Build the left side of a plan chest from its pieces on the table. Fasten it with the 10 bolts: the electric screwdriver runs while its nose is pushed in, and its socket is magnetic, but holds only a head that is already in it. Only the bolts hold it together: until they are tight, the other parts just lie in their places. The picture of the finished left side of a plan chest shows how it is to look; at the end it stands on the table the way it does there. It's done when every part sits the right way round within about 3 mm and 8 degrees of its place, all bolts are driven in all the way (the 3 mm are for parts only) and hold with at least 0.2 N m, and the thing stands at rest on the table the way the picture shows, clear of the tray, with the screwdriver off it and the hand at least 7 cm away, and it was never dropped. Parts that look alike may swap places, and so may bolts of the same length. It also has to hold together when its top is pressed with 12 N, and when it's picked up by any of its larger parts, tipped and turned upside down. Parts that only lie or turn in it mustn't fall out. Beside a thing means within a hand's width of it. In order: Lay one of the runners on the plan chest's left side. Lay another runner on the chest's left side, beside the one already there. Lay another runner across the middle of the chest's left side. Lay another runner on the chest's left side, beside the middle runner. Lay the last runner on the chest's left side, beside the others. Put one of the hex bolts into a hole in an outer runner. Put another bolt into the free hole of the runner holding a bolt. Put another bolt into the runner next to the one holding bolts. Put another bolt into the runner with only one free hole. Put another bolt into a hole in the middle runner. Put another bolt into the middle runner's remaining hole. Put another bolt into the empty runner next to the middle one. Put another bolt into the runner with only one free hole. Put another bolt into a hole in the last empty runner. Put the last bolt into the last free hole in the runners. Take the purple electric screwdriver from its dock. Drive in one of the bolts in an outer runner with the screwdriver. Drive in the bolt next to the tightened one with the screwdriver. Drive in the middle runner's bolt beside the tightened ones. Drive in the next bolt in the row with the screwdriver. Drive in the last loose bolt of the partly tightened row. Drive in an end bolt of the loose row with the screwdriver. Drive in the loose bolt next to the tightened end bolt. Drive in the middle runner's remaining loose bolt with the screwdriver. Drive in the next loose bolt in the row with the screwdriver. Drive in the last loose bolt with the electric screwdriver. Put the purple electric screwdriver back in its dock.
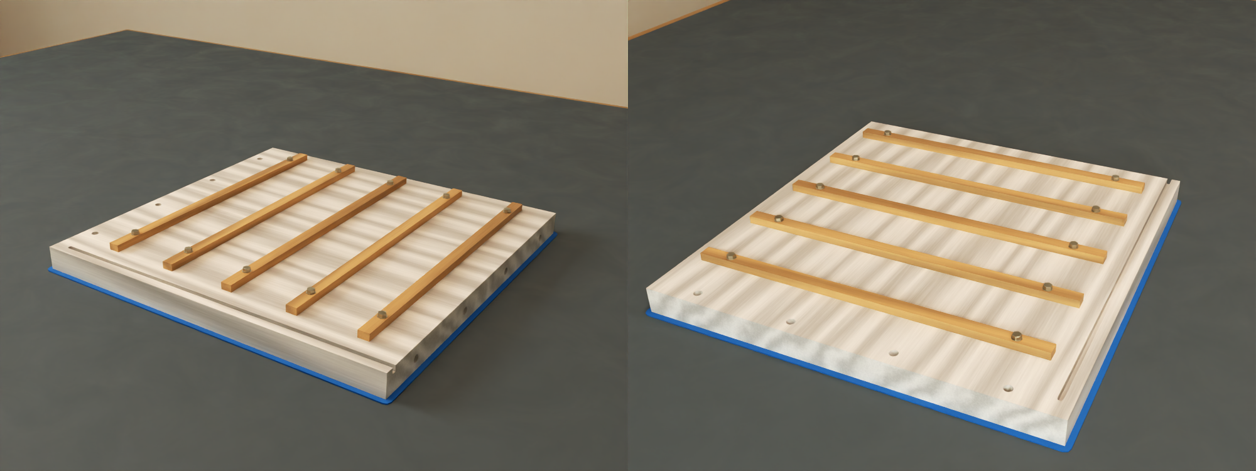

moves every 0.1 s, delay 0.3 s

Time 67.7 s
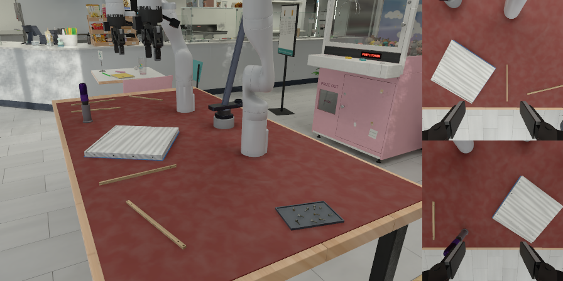C521 R398537600499600497542498409085e429452676 L453535515501600502543502410085e529452500

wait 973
R499500501500500500460
R497498503500500500460
R493496506500501500460
R485493511500504500460
R477491518500509500480
R471489524500517500500
R468488527500523500500
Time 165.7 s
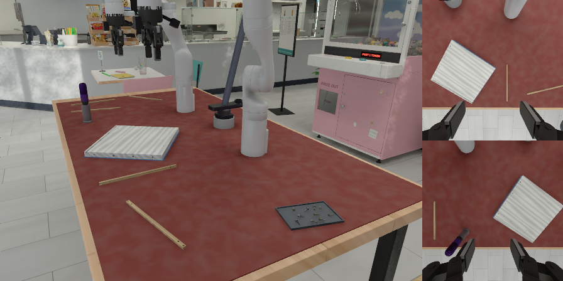C521 R396537601499600497542498409049e430452677 L453535515501600503543502410085e529452500

R465488528500527500500
R464490527500529500500
R466493526500529500500
R466496526500529500500
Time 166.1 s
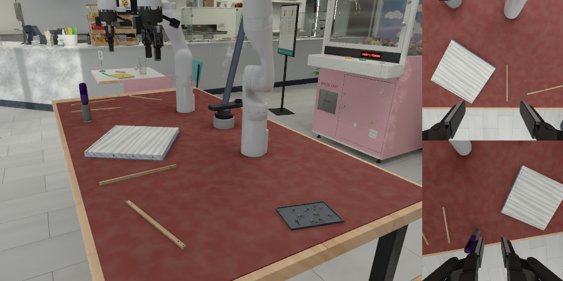C521 R382531613498600497515498401030e431452681 L453535515501600503543502410085e529452500

R466497528501529500500
R465499530501529500500
R466501528500529500500
R466503527500529500500
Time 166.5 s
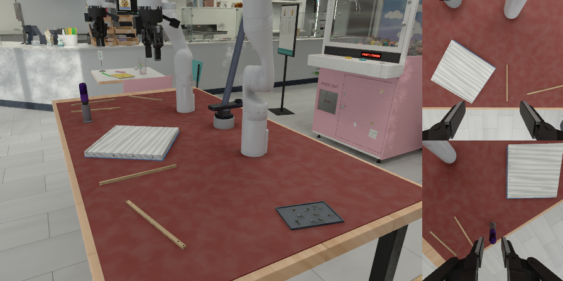C521 R369528625498600498477497403030e428453682 L453535515501600502543502410085e529452500

R465506526500529500500
R465508526500529501500
R467513526500529501500
R469516524500529500500
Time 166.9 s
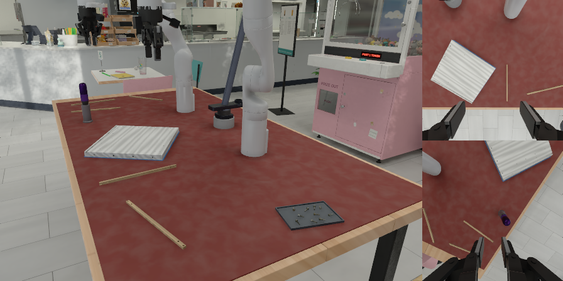C521 R352529641498600499434498425030e420456683 L453535515501600502543502410085e529452500

R470522524500529500500
R472526522501528500500
R475531521501529501500
R479535518500529501500
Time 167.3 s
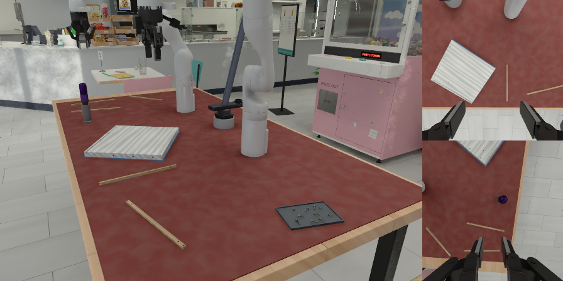C521 R339535653498600500408498460030e412460684 L453535515501600502543502410085e529452500

R482536515500529501500
R484537512500529501500
R485538509500528501500
R486540508500528501500
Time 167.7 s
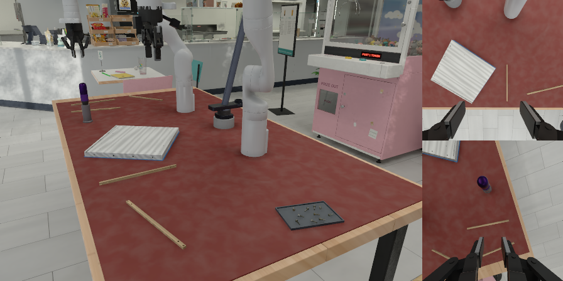C521 R331549663498600502400498503030e405465684 L453535515501600502543502410085e529452500

R488541508500529500500
R490541508500529500500e485512500
R490541508500529501500
R490541509500529501500
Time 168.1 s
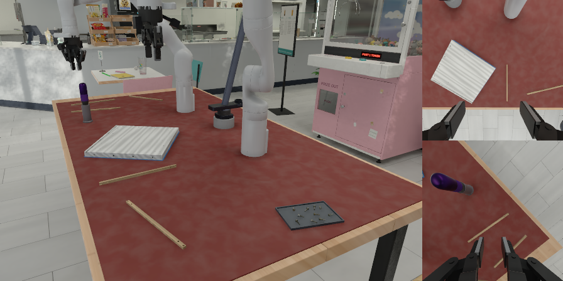C521 R326565667499600503410498544030e398469683 L453535515501600502543502410085e529452500

R491542509500529501500
R492543509500528501500
R492544508500525501500
R492544506500521500500
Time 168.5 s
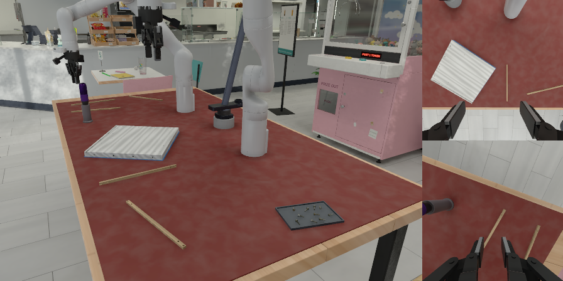C521 R324583671500600503438498578030e391475682 L453535515501600502543502410085e529452500

R493541505500513500500
R494535504500506501500
R497523503500502501500
R500513501
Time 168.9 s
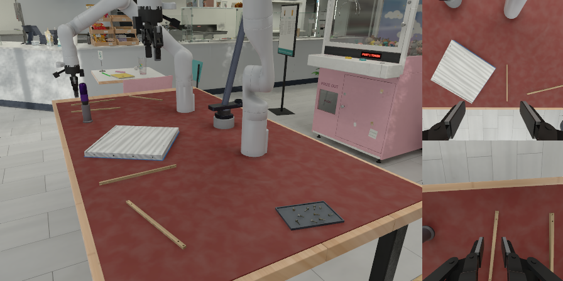C521 R322602673502600503468498595030e383484680 L453535515501600502543502410085e529452500

hold
hold
hold
hold
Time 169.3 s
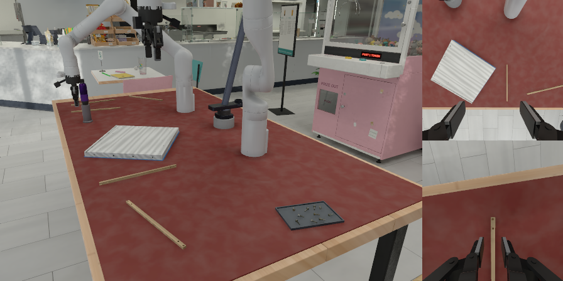C521 R321611674501600502471498596030e381487680 L453535515501600502543502410085e529452500

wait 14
R500501501
R499504501
R499509501
R500512500
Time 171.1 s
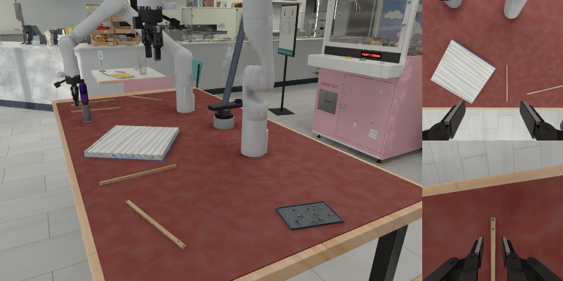C521 R321611674501600503471498596030e381487680 L453535515501600502543502410085e529452500

R500512500
R500511500
R500508500
R500505500
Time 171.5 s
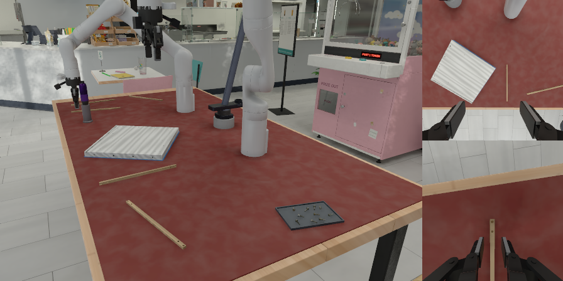C521 R320615674501600502471498596030e379489680 L453535515501600502543502410085e529452500

R500505500
R501505500
R500503500500500500470
hold
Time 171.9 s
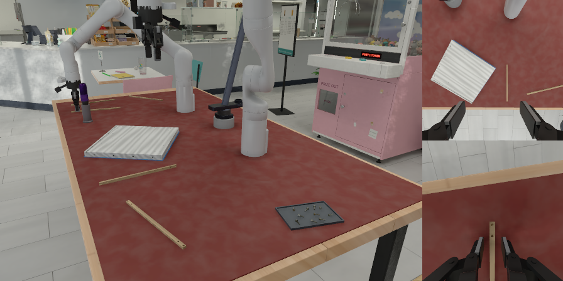C521 R320618674501600503471498596030e378491680 L453535515501600502543502410085e529452500

hold
R501501500
hold
hold
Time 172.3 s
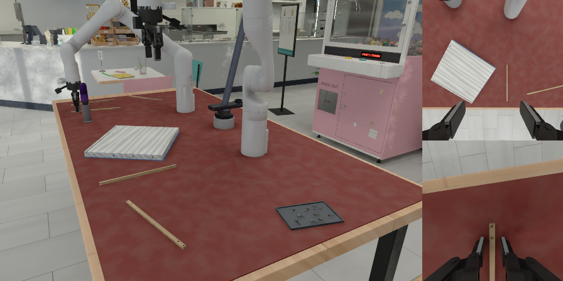C521 R320619674501600503471498596008e378491680 L453535515501600502543502410085e529452500

hold
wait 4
Re500500494
hold
hold
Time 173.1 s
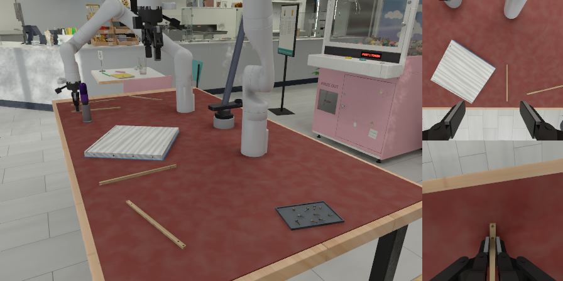C521 R320619674501600503471498596008e378491680 L453535515501600502543502410085e529452500

hold
hold
hold
hold
hold
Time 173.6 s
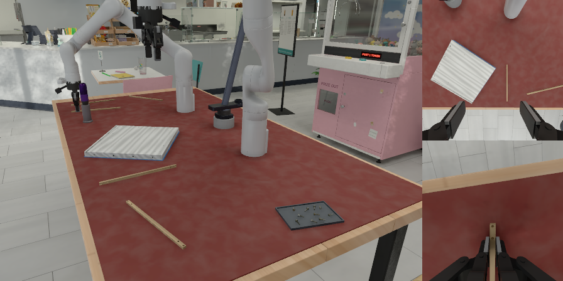C521 R320619674501600503471498596008e378491679 L453535515501600502543502410085e529452500

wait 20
L500500500500500500460
R500498500 L498501501500500500460
R500493500 L495503503500499500460
R500482499 L490507507503495500460
R501471498 L487510511506490500471
R503462495497501500500 L485511512509485499500
R505456493494501499500 L485510513511481499500
R506452491489502499500 L486510513513479498500
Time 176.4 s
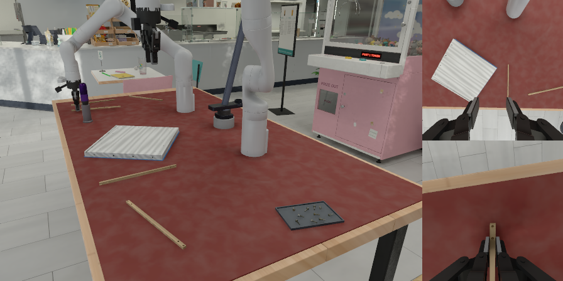C521 R321616674501600503471498596008e379489679 L451537517501600504545503411040e527453499

R509452487485503498500 L486510514514478497500
R511452486483503498500 L486510513514478496500
R511450485483503498500 L486511514514478495500
R512449485483503498500 L486511514514478494500
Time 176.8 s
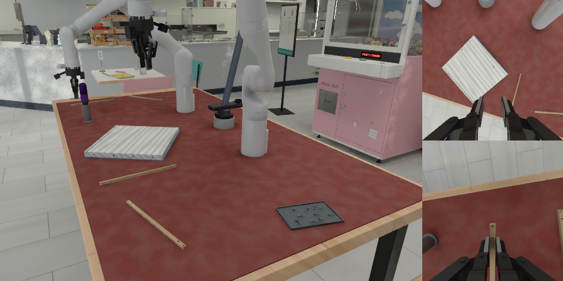C521 R323596670501600491474509596008e389478686 L445542524500598522570516430030e519456492

R513450483482503498500 L486510513514479493500
R514451481482503498500 L486510513514479492500
R516454478482503497500 L485511513514479491500
R519458475482502497500 L485511514514480489500
